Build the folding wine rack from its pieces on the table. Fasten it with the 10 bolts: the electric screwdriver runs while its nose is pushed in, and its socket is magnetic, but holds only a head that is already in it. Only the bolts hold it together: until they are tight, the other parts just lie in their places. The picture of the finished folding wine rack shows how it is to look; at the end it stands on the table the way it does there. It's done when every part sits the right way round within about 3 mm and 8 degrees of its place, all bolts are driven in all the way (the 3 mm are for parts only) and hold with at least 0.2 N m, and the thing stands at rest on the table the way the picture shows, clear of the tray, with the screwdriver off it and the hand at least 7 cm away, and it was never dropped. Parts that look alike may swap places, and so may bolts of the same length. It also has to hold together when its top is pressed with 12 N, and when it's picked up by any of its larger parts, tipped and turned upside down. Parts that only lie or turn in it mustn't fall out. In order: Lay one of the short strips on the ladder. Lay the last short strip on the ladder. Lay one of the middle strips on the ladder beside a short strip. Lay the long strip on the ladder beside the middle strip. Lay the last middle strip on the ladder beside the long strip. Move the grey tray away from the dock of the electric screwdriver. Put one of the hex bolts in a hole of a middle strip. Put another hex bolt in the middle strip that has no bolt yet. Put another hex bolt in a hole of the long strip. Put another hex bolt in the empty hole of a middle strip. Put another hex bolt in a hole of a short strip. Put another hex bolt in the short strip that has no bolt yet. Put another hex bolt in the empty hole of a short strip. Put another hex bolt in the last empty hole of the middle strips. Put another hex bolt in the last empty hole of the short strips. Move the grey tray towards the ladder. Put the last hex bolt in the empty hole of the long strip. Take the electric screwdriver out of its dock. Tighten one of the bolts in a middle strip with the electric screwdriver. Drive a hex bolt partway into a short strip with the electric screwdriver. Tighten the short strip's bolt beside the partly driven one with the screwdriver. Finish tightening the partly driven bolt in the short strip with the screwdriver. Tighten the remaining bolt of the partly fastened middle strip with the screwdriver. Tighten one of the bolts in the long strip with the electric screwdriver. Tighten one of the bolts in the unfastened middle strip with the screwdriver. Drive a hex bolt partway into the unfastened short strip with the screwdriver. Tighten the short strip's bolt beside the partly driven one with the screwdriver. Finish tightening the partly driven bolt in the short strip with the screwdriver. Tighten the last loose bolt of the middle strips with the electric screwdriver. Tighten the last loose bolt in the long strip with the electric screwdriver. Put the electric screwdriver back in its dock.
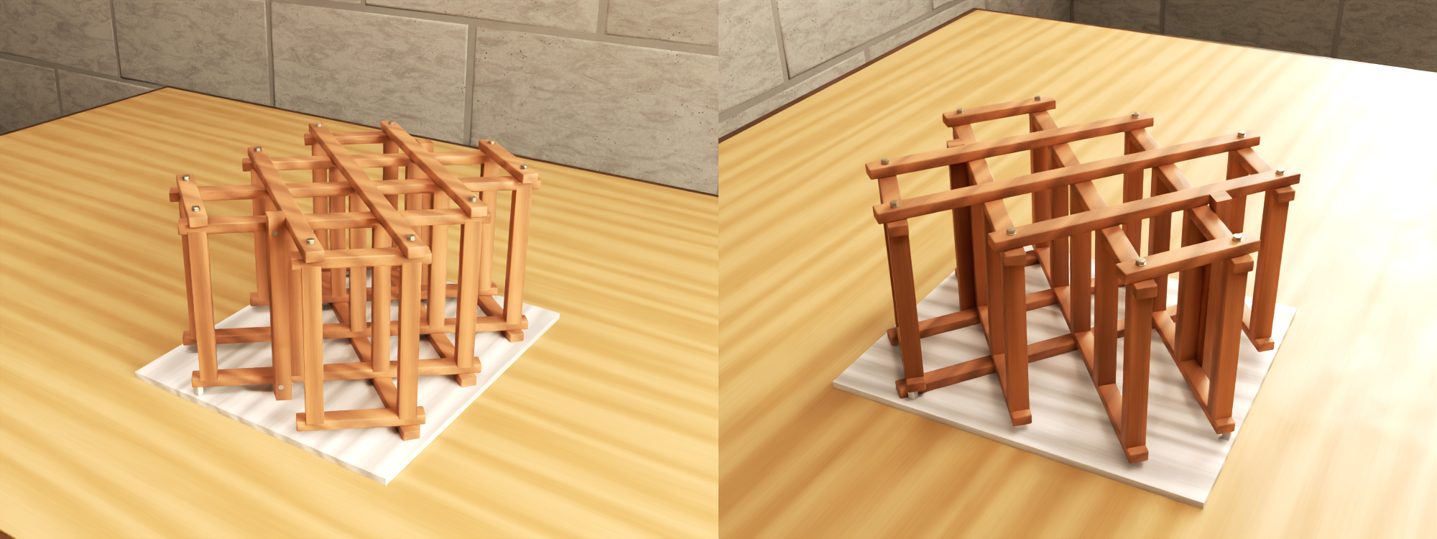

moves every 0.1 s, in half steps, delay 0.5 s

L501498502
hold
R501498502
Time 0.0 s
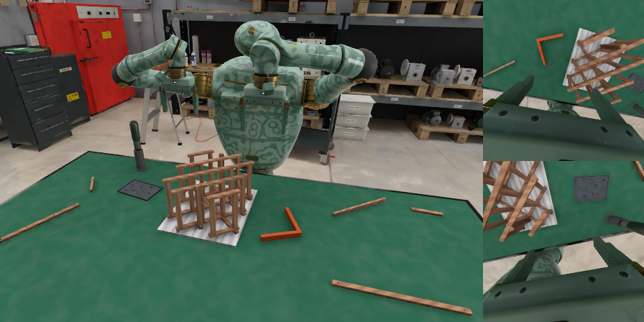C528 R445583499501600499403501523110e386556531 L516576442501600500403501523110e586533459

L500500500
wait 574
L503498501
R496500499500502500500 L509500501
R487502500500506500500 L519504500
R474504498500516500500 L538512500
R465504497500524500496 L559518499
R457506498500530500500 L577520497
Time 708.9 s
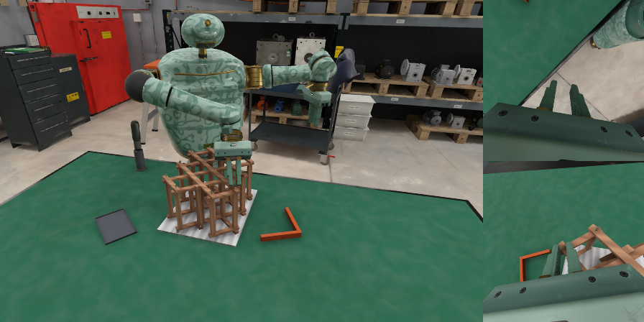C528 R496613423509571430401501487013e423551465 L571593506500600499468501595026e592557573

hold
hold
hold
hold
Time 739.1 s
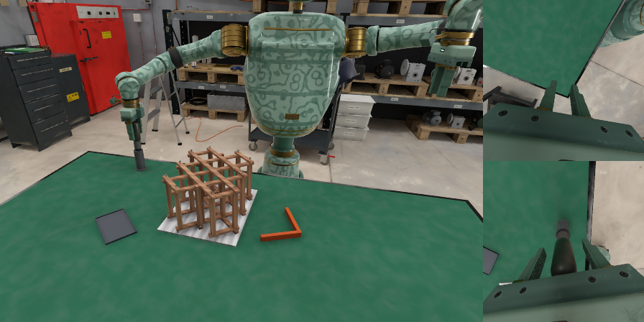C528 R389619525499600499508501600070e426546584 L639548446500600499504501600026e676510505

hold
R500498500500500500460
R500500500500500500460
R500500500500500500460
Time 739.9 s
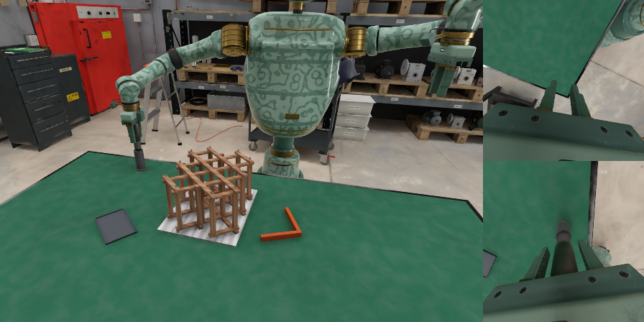C528 R389622524499600499508501600045e426547583 L638548446500600499504501600026e676510505

hold
hold
hold
hold
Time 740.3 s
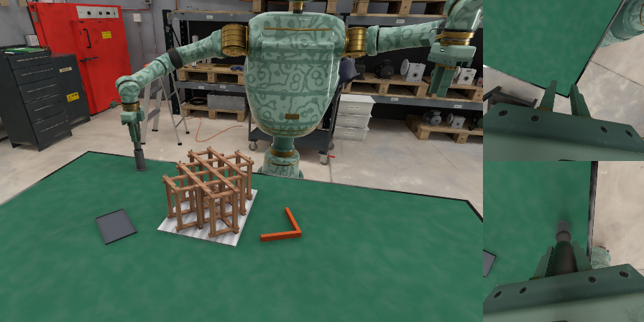C528 R389622524499600500508500600034e426547583 L639548446500600499504501600026e676510505

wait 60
R500498500
R501484502e504500507
R501466502
R503438501
R503416501e496466514
R501402504
R501396504e498458513
R512392492
R523398475e489462493
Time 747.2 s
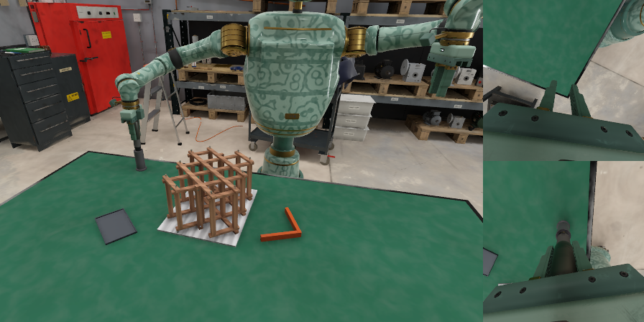C528 R389617525499600499508501600034e426544585 L638548446500600499504501600026e676510505

R539416453500500500500
R552432434
R561448424
R567460424e475496445
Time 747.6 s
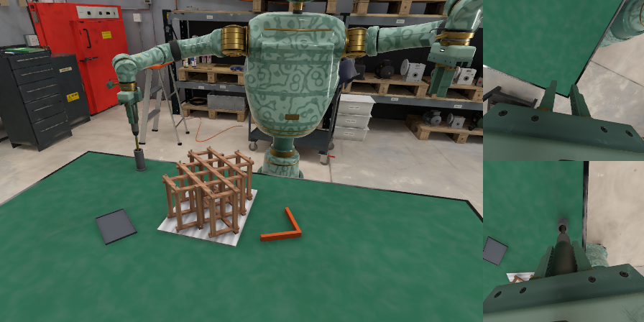C528 R390599525499600499508501600034e426538588 L638548446500600499504501600026e676510505

R569466422
R567468418
R566474421
R569480424
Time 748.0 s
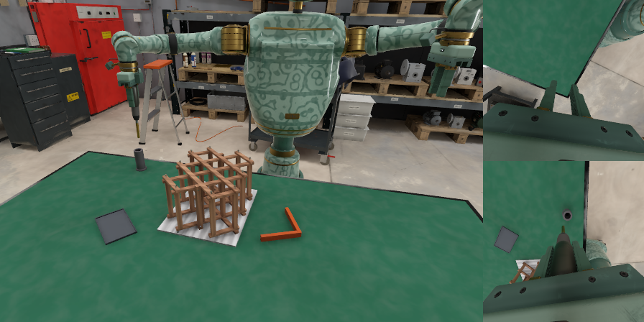C528 R397581516499600499508501600034e423531584 L638548446500600499504501600026e676510505

R571482421
R573482416
R571486417
R568494420
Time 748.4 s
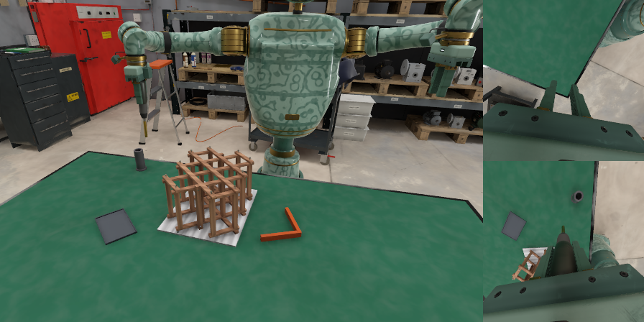C528 R413573497499600500508500600034e416528567 L638548446500600499504501600026e676511505

R562500426
R552504430e512478422
R540510444
R527514461
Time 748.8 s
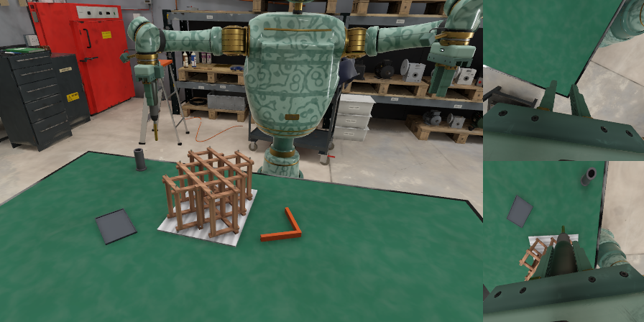C528 R426570482499600500508500600034e414526552 L638548446500600499504501600026e676511505

R514520478
R505514490
R499506498
hold
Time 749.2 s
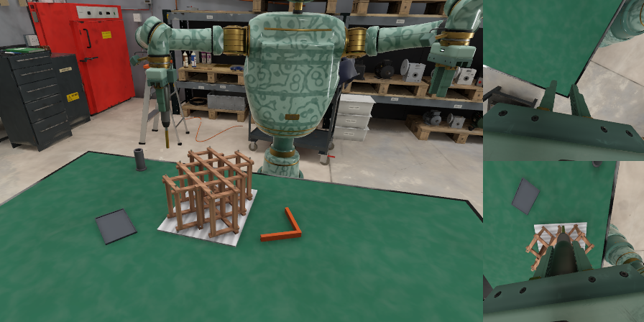C528 R440570466499600500508500600034e416522534 L638548445500600499504501600026e676510505

hold
hold
hold
hold
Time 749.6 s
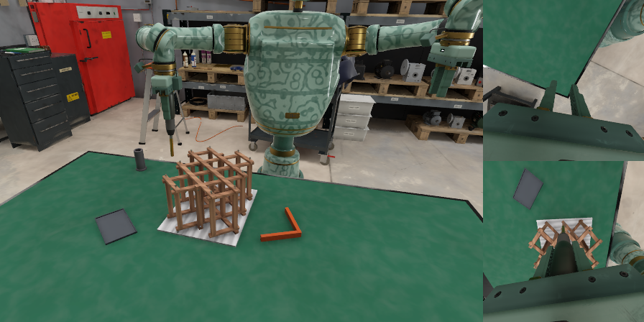C528 R444574460499600499508501600034e417522527 L638549445500600499504501600026e676510505

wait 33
R504498501
R513500500
R521502499
R525504500
R525506500
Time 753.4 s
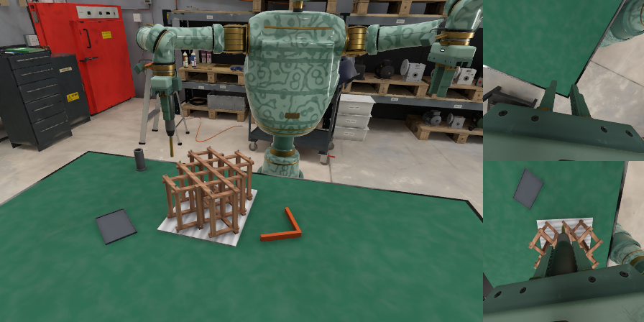C528 R444574460499600499508501600034e417522528 L638548446500600499504501600026e676510505

R517506501
R509506501
R503506503
R501504502
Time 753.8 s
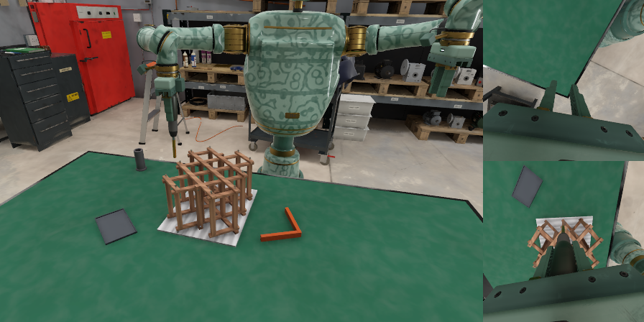C528 R447575460499600499508501600034e418522527 L638548446500600499504501600026e676510505

R501502502
R503500501
R500500500
R500502500
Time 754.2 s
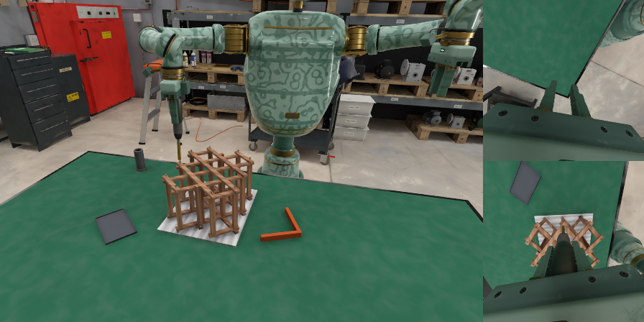C528 R450577460499600499508501600034e418522525 L638548446500600499504501600026e676510505

hold
R497502499
hold
hold
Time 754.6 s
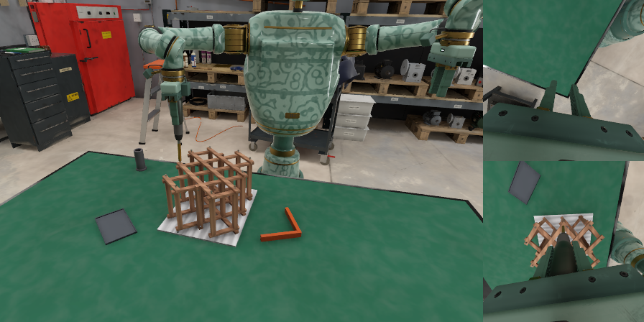C528 R450578460500600499508501600034e418523525 L639548446500600499504501600026e676510505

hold
hold
hold
hold
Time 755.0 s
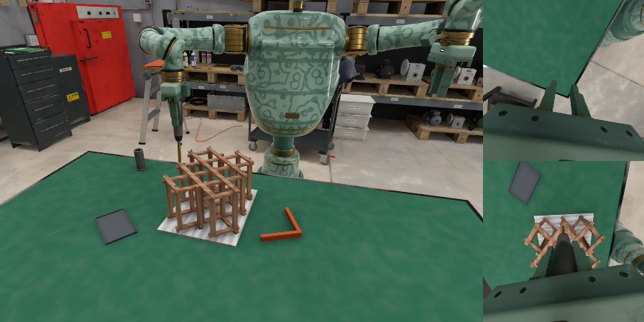C528 R450579459500600499508501600034e418523525 L638548446500600499504501600026e676510505

hold
R500496500
R502496499
R503498501
R501498504
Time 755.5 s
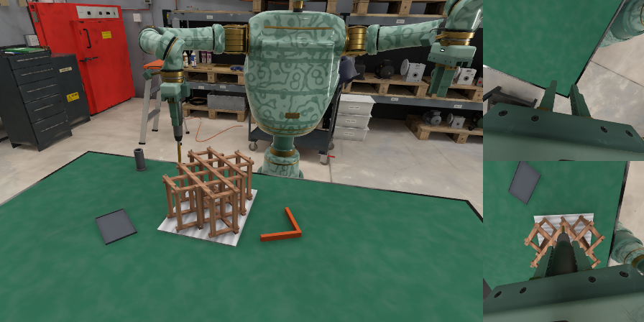C528 R450579459500600499508501600034e418523525 L638548446500600499504501600026e676510505

R499498504
R496498501
R496498499
hold
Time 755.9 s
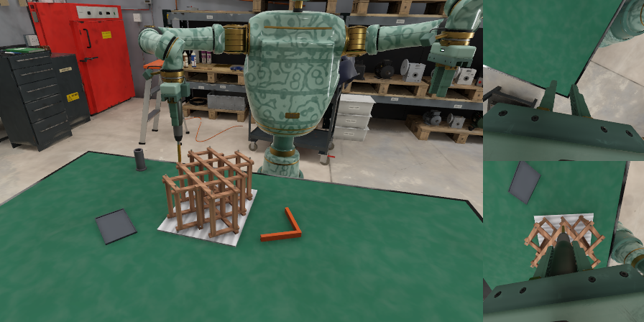C528 R450579459500600499508501600034e418523525 L638548446500600499504501600026e676510505

R500498500
R501500502
hold
R501502502
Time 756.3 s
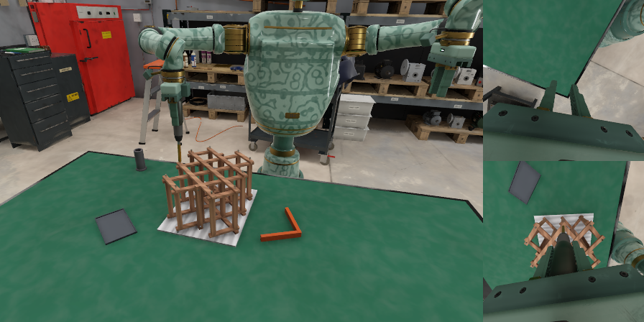C528 R450579459500600499508501600034e418523525 L638548446500600499504501600026e676510505

R501506502
R500508500
R500508500
R498508501
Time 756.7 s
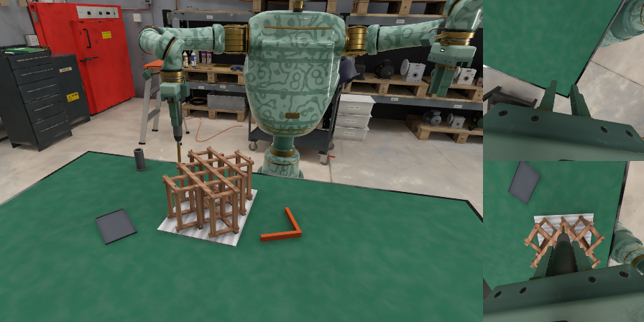C528 R450579459500600499508501600034e418523525 L638548446500600499504501600026e676510505

hold
R499508503
hold
hold
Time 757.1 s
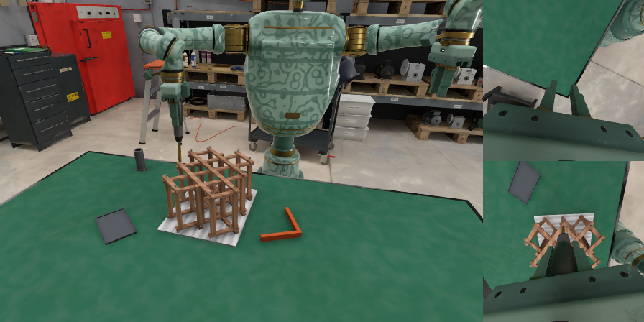C528 R450579459500600499508501600034e418523525 L639548446500600499504501600026e676510505

hold
hold
hold
hold
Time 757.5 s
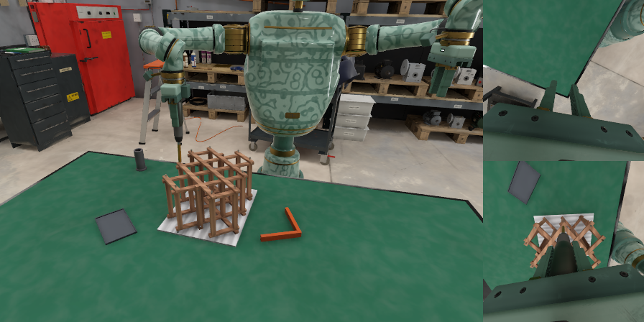C528 R450580460499600499508501600034e418523525 L639548446500600499504501600026e676510505

R500508500
hold
hold
hold
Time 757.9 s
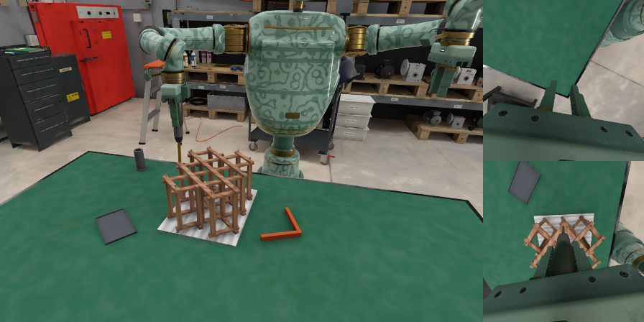C528 R450580460499600499508501600034e418523525 L639548446500600499504501600026e676510505

hold
R498508501
hold
hold
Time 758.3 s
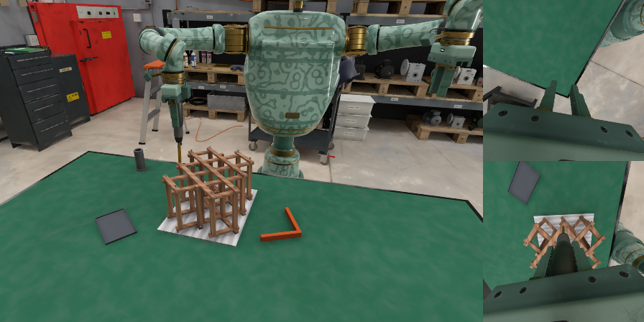C528 R450580459499600499508501600034e418523525 L639548446500600499504501600026e676510505

hold
hold
R501506502
hold
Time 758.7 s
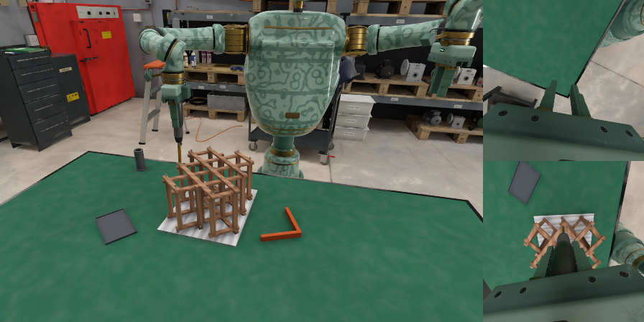C528 R450580459499600499508501600034e418523525 L639548446500600499504501600026e676510505

R499506503
hold
hold
R500508500
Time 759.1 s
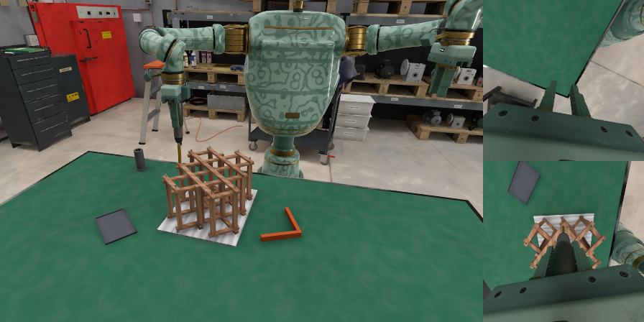C528 R450580459499600499508501600034e418523525 L639548446500600499504501600026e676510505

hold
R501508502
hold
R499508503
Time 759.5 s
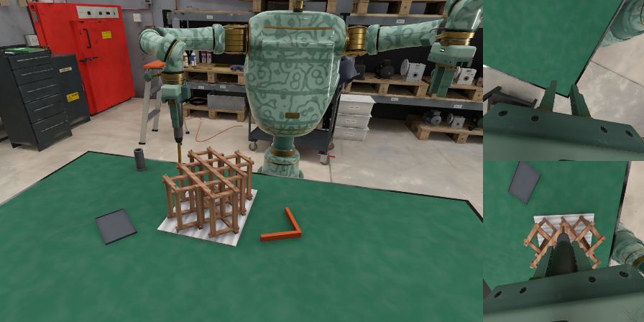C528 R450580460499600499508501600034e418523525 L639548446500600499504501600026e676510505

hold
hold
hold
hold
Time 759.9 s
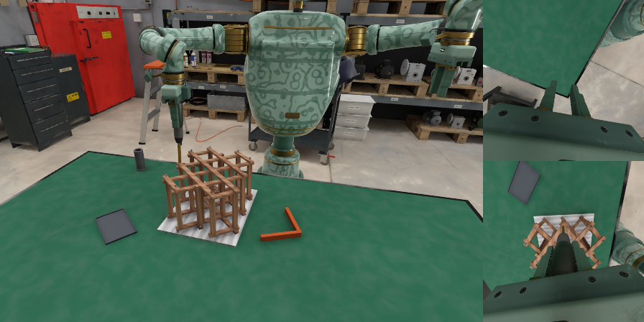C528 R450580459499600499508501600034e418523525 L639548446500600499504501600026e676510505

R498506501
hold
hold
hold
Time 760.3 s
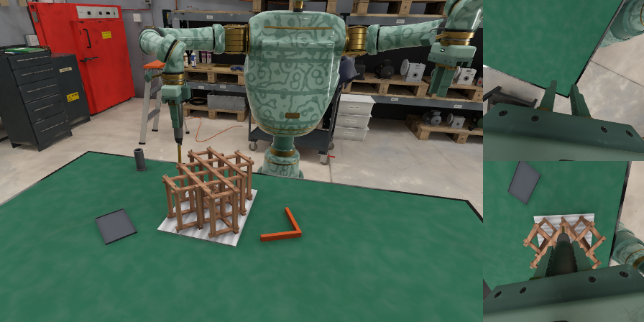C528 R450580460499600499508501600034e418523525 L639548446500600499504501600026e676510505

R500508500
hold
hold
hold
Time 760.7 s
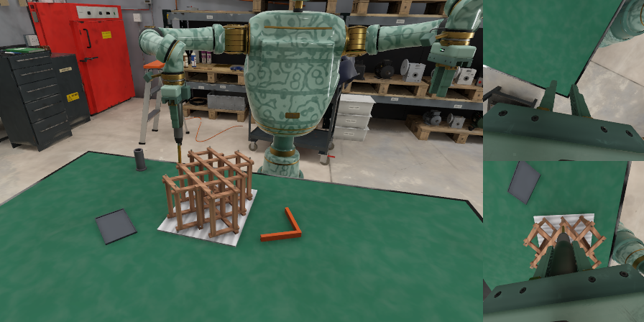C528 R450580460499600499508501600034e418523525 L639548446500600499504501600026e676510505

hold
hold
hold
hold
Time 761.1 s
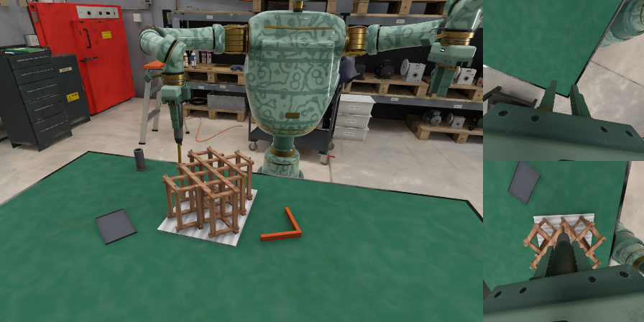C528 R450581459499600499508501600034e418523525 L639548446500600499504501600026e676510505

hold
R498508501
hold
hold
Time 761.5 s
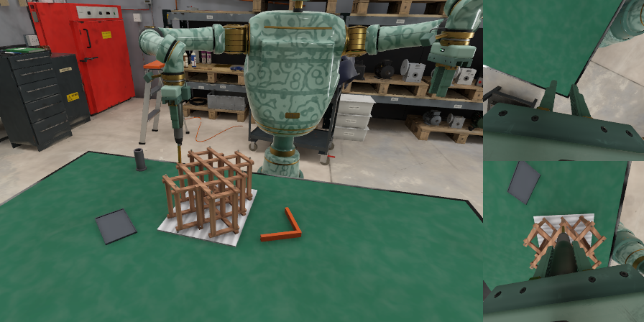C528 R450581459499600499508501600034e418523525 L639548446500600499504501600026e676510505

R500508500
hold
hold
R498506501
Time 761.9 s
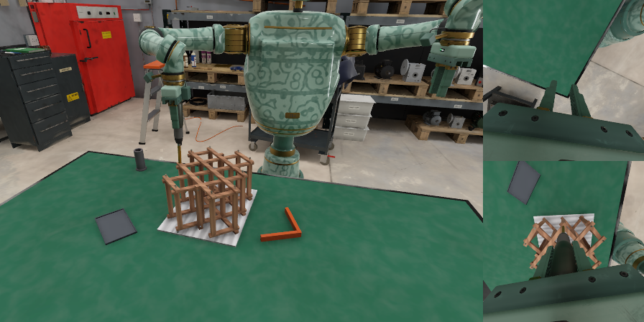C528 R450581459499600499508501600034e418523525 L639548446500600499504501600026e676510505

hold
hold
hold
hold
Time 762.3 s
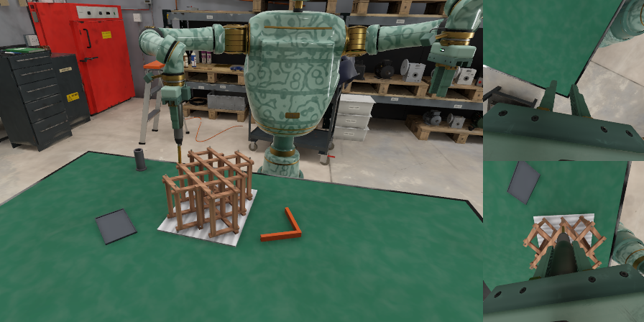C528 R450581459499600499508501600034e418523524 L639548446500600499504501600026e676510505

hold
hold
hold
R498508501
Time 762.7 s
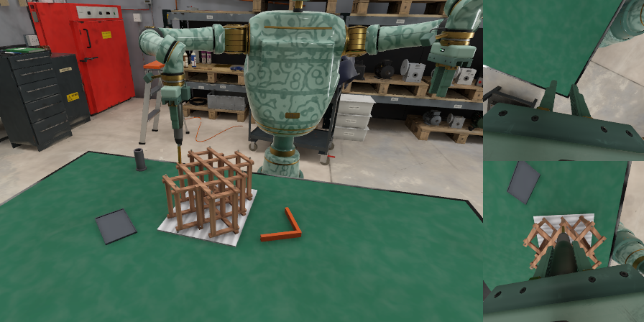C528 R450581459499600499508501600034e418523525 L639548446500600499504501600026e676510505

hold
hold
hold
hold
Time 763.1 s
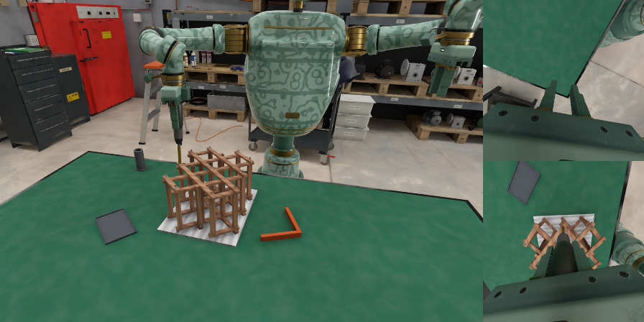C528 R450581459499600499508501600034e418523525 L639548446500600499504501600026e676510505

hold
hold
hold
hold
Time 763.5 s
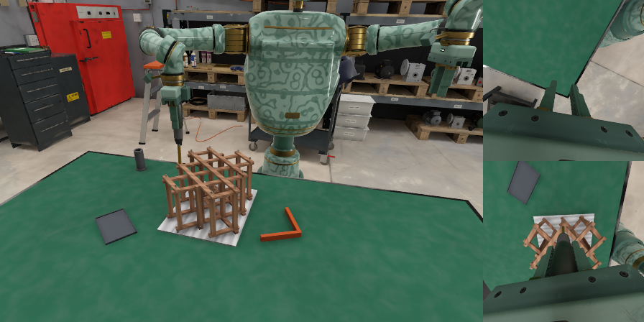C528 R450581459499600499508501600034e418523525 L639548446500600499504501600026e676510505

R501504502
R501500502
R500496500500496500500
R500496500500492500500
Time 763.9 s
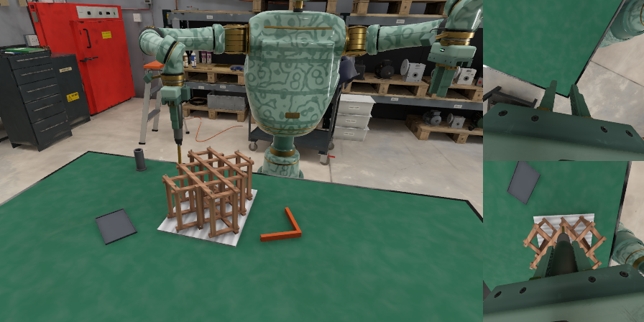C528 R450581459499600499508501600034e418523525 L639548446500600499504501600026e676510505

R500496500500492500500
R499494503
R499490503500498500500
R501486502
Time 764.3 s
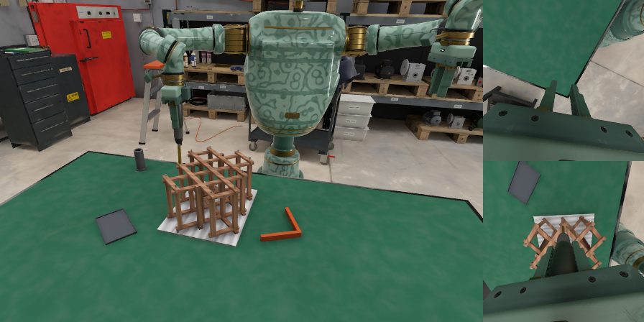C528 R450581460499600499508501600034e418523525 L639548446500600499504501600026e676510505

R503486501
hold
R500496500
hold
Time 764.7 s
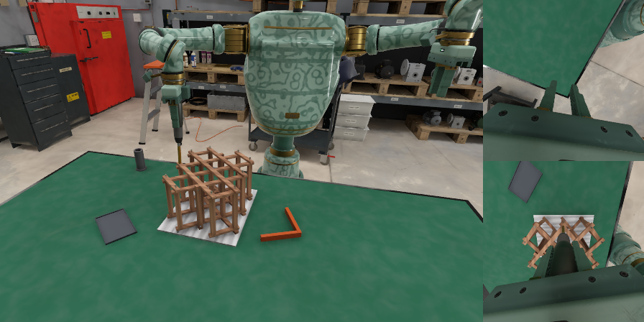C528 R450580459500600499503501600034e418523525 L638548445500600499504501600026e676510505

hold
hold
hold
hold
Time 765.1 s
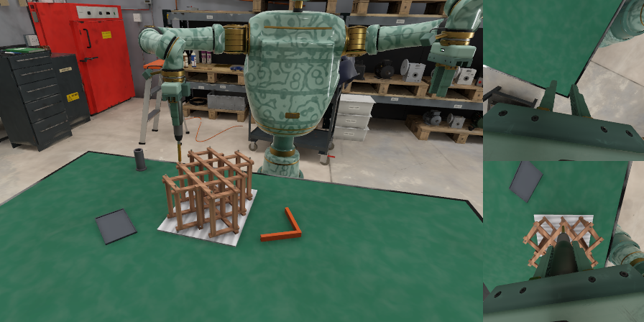C528 R450578460499600499503501600034e418523525 L638548446500600499504501600026e676510505

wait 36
R501492502
R500484500
R496476489
R490470472499500498500
R483474451
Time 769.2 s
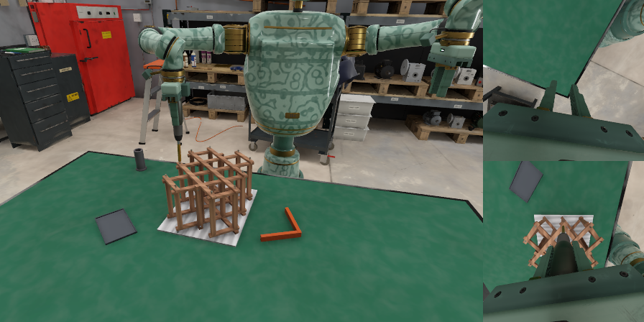C528 R450578459499600499503501600034e418523525 L638548446500600499504501600026e676510505

R476484434499500498500
R475492432
R474496437
R478500448497500499500
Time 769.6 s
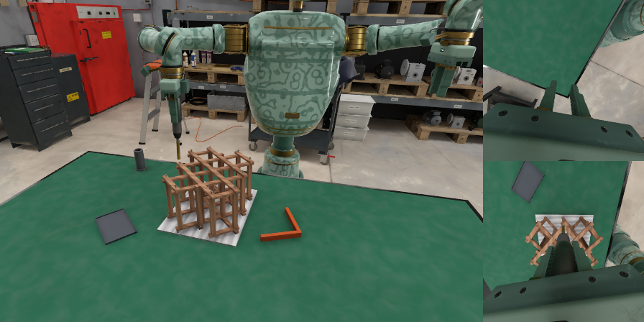C528 R449575458499600499503501600034e418522524 L638548446500600499504501600026e676510505

R482504464
R489504479
R495504491
R499502498500500500500
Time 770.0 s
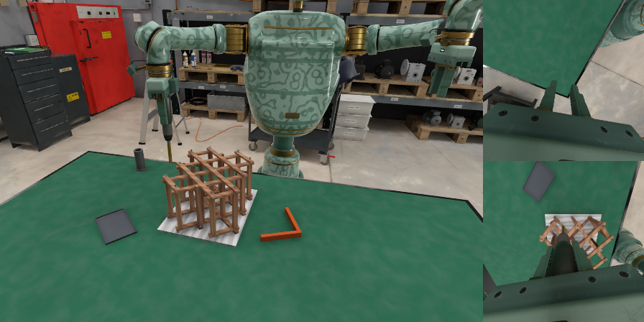C528 R444572444501600500503500600034e422521515 L638548445500600499504501600026e676510505

R501500502
hold
hold
hold
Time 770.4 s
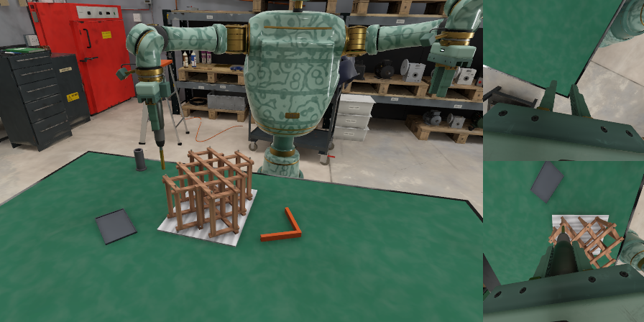C528 R441574437502600499503501600034e426521509 L638548445500600499504501600026e676510505

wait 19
R500496500500504500500
R498496501500508500500
R499498503500516500500
R499500503500522500500
R501498502500526500500
R501498502500530500500
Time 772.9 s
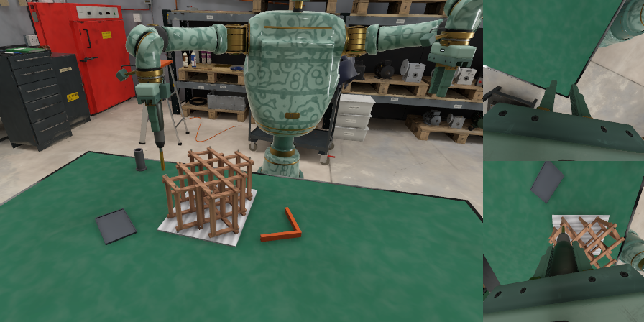C528 R441574437502600499503501600034e426521509 L638548445500600499504501600026e676510505

R501498502500530500500
R501500502500530500500
R501500502500528500500
R501498502500524500500
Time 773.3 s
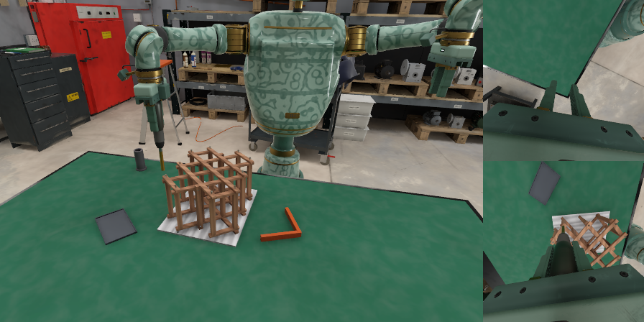C528 R440575437502600499514501599034e426521509 L638548446500600499504501600026e676510505

R501496504498520501500
R501498504498516501500
R499498503500510500500
R499498503500506500500
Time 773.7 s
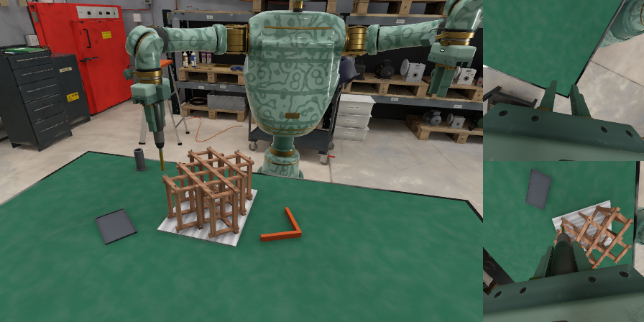C528 R440575437502600499535501594034e425522509 L638548446500600499504501600026e676510505

hold
hold
hold
hold
